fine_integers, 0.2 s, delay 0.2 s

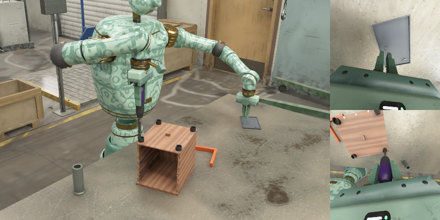R 464 -384 346, 0 -1 -100, 34 -94 1, 31. L 509 390 44, 0 -1 -100, 99 14 0, 8. Base. Camera 1248 -1213 809, -58 71 -40, 77 64 3
46411,-38396,34645,30871,5366,13,3066,50923,39008,4400,20565,23681,-44,847,0,0,0

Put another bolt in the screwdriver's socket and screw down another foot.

46489,-38399,35294,30955,5416,2,2076,50937,39012,4400,20563,23681,-43,924,-2,5,0
